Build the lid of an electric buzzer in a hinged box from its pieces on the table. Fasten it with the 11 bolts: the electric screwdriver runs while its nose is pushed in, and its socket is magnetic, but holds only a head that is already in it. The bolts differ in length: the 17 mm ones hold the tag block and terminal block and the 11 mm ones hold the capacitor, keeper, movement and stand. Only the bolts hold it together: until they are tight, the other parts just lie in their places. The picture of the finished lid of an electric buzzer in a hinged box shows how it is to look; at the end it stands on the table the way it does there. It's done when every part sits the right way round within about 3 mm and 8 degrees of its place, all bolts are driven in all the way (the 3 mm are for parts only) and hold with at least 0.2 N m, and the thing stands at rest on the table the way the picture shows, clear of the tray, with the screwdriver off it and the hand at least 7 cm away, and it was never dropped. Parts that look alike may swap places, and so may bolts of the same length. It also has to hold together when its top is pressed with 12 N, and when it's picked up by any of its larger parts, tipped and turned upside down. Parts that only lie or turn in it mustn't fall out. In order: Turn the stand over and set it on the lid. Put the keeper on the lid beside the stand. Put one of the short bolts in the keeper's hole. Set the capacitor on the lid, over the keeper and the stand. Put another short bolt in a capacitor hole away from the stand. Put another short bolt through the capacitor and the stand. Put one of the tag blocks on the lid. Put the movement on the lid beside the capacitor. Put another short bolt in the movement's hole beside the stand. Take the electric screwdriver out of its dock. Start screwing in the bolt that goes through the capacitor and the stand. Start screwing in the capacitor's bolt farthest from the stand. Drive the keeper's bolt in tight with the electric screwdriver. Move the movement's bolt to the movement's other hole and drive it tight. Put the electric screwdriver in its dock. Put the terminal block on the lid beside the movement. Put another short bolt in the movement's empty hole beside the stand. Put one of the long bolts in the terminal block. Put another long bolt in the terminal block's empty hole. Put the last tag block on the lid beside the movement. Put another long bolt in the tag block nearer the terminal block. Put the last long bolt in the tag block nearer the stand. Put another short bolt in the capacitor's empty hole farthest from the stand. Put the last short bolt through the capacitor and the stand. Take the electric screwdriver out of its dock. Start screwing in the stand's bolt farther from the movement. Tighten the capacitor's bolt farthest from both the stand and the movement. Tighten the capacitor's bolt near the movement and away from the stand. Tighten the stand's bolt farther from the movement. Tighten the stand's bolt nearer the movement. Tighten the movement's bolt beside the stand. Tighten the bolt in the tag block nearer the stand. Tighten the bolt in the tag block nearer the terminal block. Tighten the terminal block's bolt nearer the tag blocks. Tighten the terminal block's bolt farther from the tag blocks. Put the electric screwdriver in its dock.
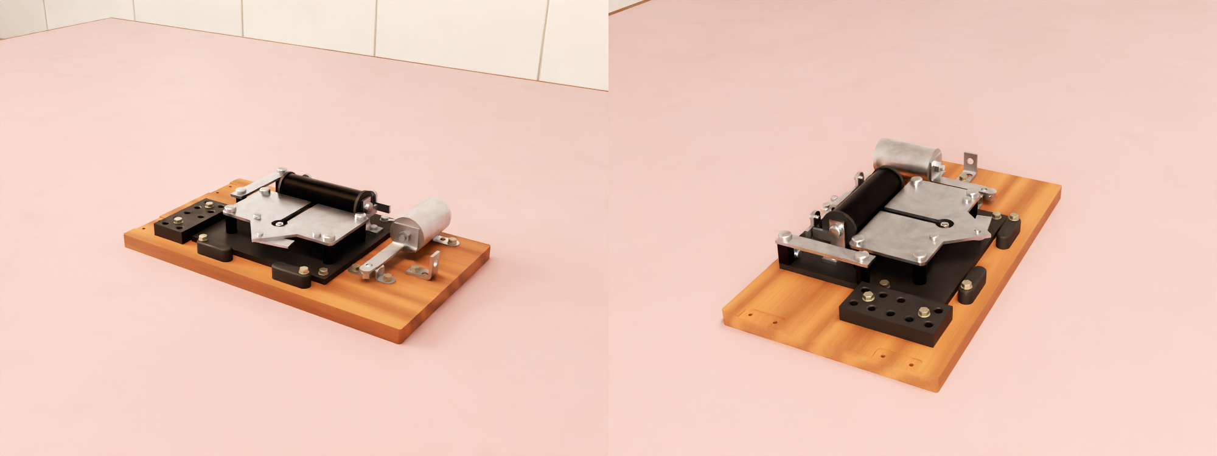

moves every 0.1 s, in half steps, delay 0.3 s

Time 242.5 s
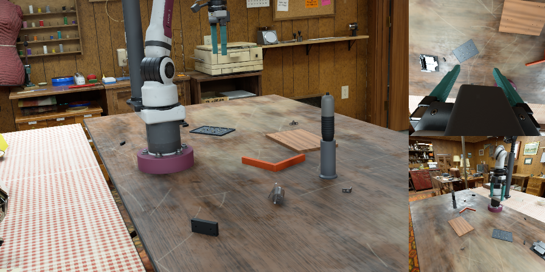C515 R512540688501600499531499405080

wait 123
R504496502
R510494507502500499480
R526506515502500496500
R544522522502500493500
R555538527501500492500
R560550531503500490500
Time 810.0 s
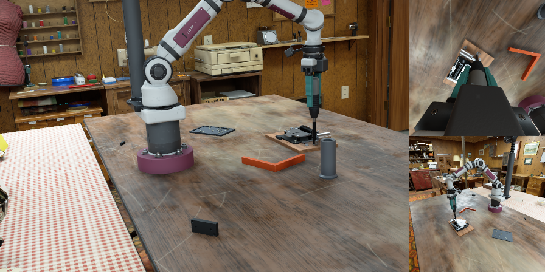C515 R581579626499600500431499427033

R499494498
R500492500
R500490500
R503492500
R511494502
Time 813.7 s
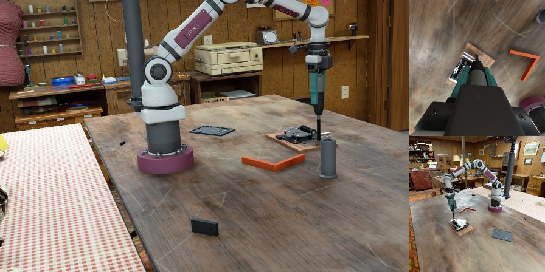C515 R584577626498600500431499427033

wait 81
R498498501
R491496502
R484494502
R486496501
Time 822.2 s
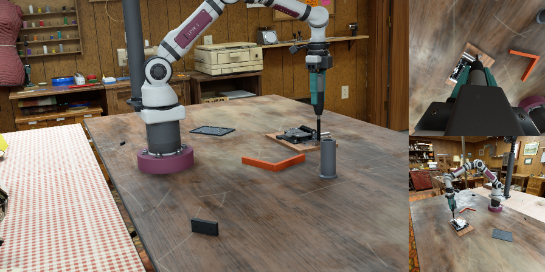C515 R584577626498600500431499427033

R490502500
R496506501
R498506501
R498504501
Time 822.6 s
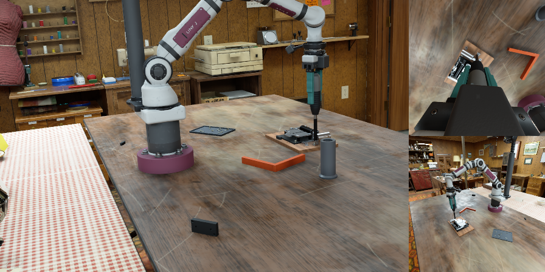C515 R582577626499600500431499427033

R498504501
R498506501
R500506500
R500504500
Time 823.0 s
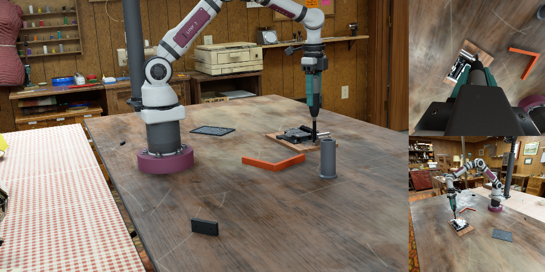C515 R581578626498600500431499427033

hold
R500504500
hold
R500504500
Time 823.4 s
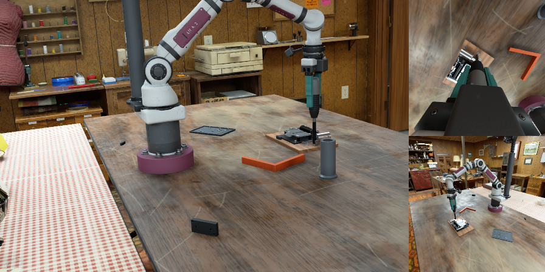C515 R581579626498600500431499427033

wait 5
R500506500
R500508500
R499508498
R499508498
R500508500
